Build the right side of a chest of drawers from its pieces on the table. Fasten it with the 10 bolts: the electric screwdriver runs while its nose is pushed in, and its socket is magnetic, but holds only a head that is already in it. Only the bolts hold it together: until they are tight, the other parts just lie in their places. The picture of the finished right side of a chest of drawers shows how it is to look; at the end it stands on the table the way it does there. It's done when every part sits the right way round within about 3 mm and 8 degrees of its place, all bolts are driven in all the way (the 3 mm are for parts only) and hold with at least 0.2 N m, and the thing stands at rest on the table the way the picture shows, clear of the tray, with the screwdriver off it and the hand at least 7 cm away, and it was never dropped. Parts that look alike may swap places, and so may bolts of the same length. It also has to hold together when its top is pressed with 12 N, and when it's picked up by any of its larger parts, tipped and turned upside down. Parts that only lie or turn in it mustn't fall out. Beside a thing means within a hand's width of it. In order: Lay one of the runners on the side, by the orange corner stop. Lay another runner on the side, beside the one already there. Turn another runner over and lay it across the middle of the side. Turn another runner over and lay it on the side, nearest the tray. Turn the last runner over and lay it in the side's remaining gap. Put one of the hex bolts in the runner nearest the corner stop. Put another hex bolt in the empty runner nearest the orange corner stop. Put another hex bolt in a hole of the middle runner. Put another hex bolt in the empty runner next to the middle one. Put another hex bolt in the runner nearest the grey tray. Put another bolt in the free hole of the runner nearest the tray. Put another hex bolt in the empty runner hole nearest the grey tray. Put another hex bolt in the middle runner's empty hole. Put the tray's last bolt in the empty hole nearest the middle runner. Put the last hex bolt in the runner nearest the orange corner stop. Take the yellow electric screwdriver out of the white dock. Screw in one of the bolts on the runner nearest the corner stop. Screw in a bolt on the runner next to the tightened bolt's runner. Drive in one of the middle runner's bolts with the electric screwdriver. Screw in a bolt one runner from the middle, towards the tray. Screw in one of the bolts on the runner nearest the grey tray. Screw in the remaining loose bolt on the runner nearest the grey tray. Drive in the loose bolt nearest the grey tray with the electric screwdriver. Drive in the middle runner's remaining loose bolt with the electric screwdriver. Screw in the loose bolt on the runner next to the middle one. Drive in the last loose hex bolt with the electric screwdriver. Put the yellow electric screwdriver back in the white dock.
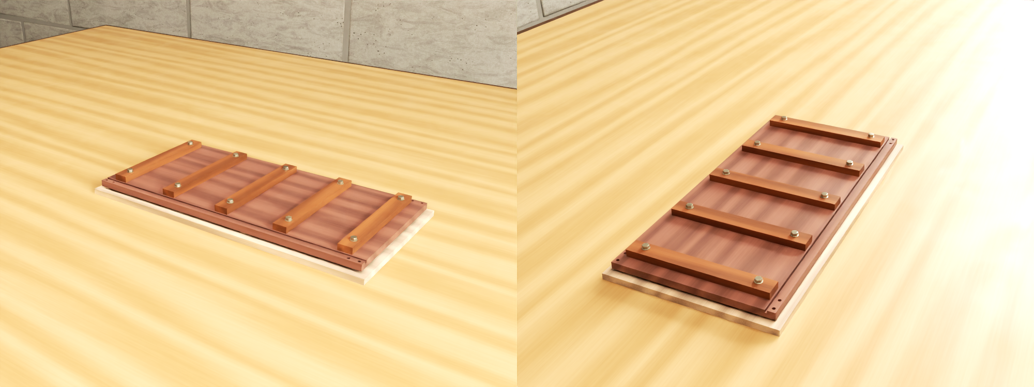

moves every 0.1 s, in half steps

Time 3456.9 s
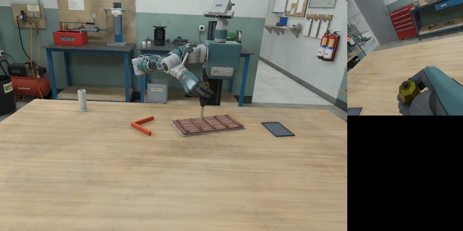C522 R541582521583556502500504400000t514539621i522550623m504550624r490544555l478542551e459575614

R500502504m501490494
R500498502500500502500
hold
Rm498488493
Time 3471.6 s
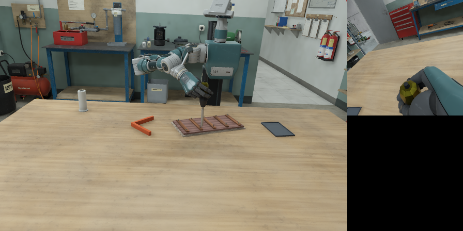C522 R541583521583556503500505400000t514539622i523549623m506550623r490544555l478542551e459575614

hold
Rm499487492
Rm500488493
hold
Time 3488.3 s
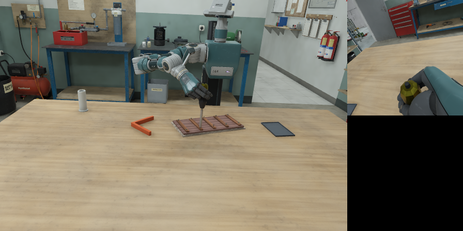C522 R540585521579561503500505400000t514539622i522549623m507549623r490544555l478542551e459573613

hold
R504508504500500500500
hold
hold
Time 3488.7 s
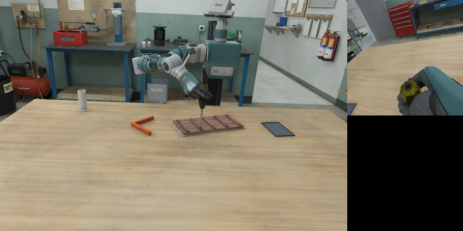C522 R540585521579561503500505400000t514540622i522549623m507549623r490544555l478542551e459574613

R502504502
hold
hold
hold
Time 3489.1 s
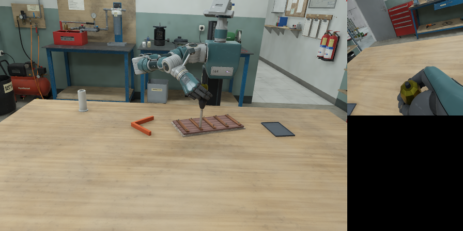C522 R540585521579561503500505400000t514540622i522549623m507549623r490544555l478542551e459574613

R502506502
hold
hold
R504506504
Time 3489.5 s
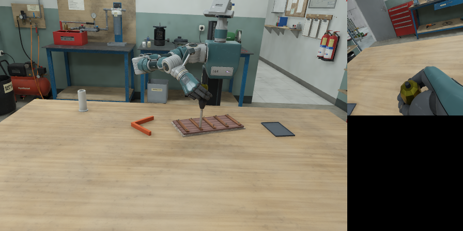C522 R540585521579561503500505400000t515540622i522549623m507549623r490544555l478542551e459574613

hold
hold
R502508502
hold
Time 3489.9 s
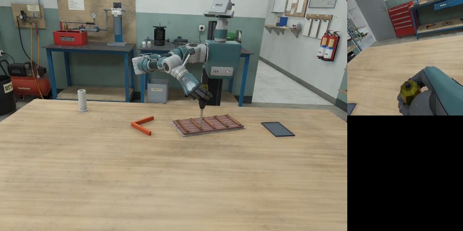C522 R540585521579561503500504400000t514540622i522549623m507549623r490544555l478542551e459574613

hold
hold
hold
hold
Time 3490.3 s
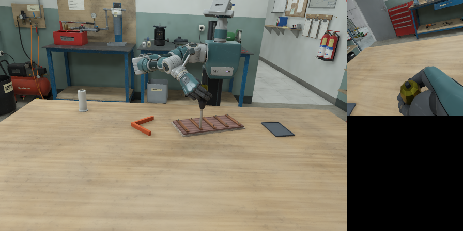C522 R540586521579561503500504400000t514540622i522549623m507549623r490544555l478542551e459574613

R504506502
hold
hold
R502508504
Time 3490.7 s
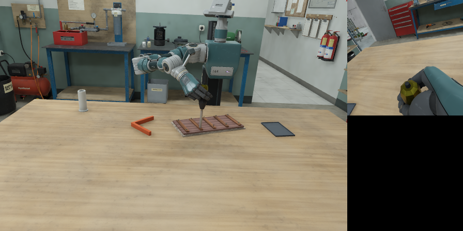C522 R540586521579561503500505400000t514540622i522549623m507549623r490544555l478542551e459574613

hold
R504508504
hold
hold
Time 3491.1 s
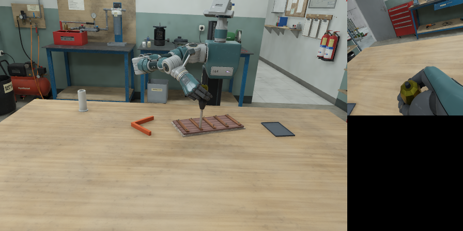C522 R540586521579561502500504400000t514540622i522549623m507549623r490544555l478542551e459574613

Rt498530485
hold
R502506502
hold
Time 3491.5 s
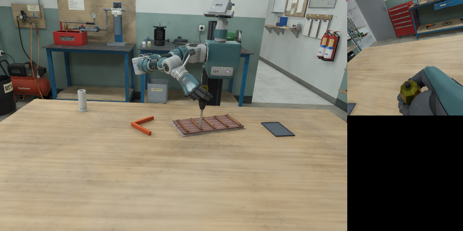C522 R540586521579561503500504400000t514540622i522549623m507549623r490544555l478542551e459574613

R502508502
hold
hold
hold
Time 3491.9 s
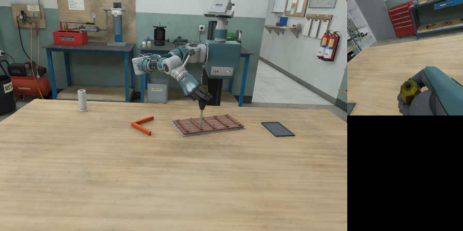C522 R540586521579561503500504400000t514540622i522549623m507549623r490544555l478542551e459574613

hold
hold
hold
hold
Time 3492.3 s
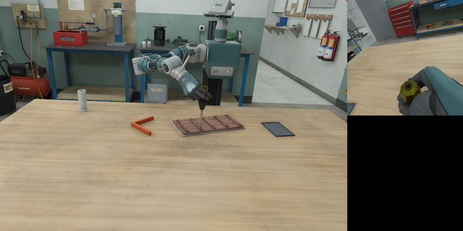C522 R540586521579561503500505400000t514540622i522549623m507549623r490544555l478542551e459574613

R504508504
hold
hold
R502506502i497485493
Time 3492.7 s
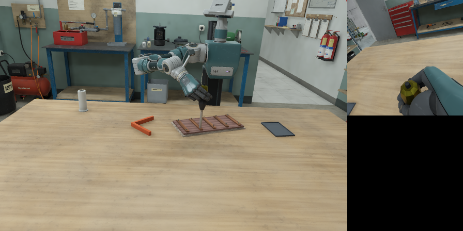C522 R540587521579561503500504400000t514539622i522549623m507549623r490544555l478542551e459574613

hold
Ri497486493
Ri496488495
Ri496489495
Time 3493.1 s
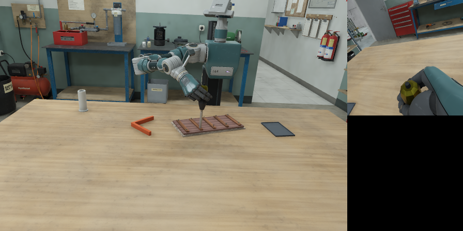C522 R540587521579561503500505400000t514539622i522549623m507549623r490544555l478542551e459574613

Ri497486493
R504504504i499479489
R506498504502500502500i498481490
R514494503501500508500i497487494
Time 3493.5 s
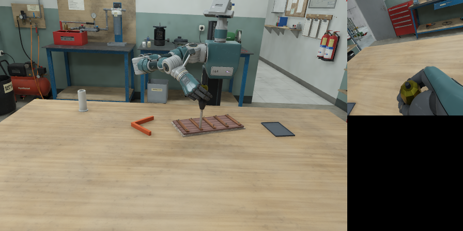C522 R540586521578562503500505400000t514539622i523548623m507549623r490544555l478542551e459574613

R528498502501500516500
R538504503500500524500i497487494
R542506503500500526500i497483492
R542508501500500528500i497484492
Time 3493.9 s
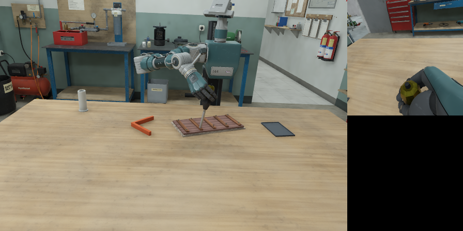C522 R546587521567574503499505400000t514539622i524548623m507549623r490544555l478542551e462571608

R542508501500500528500i496490495
R542510501500500528500i496491496
R538510503498500526500i497490495
R536506504500500526500i497485493e528480468
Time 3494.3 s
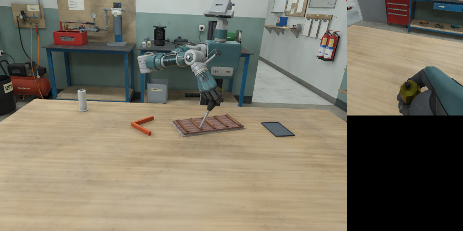C522 R553590521552585503498505400000t514539622i524549623m507549623r490544555l478542551e468568600

R530498502499500522500i497486494
R524480502i496490496
R513462507500500494500i497485493
R505450510499500478500i498479488
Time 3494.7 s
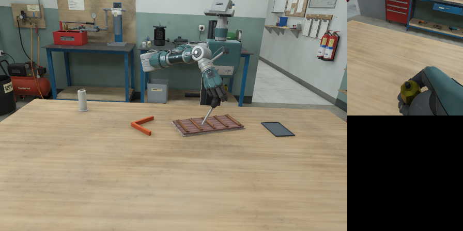C522 R557586522549587503498505400000t514539622i522550624m507549623r490544555l478542551e472565596

R503454510498500466500i497481490
R503470510499500460500i497486493
R503482512499500458500i497490495m498486490
R501492510499500462500
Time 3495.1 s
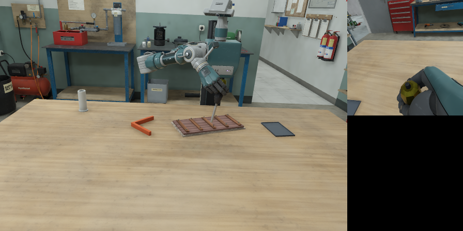C522 R558580524571571502499505400000t514539622i523549623m506550623r490544555l478542551e467569602

R501500510498500470500i497488494
R501504508499500480500i497489495m499486491
R500502506499500490500
Ri497488495
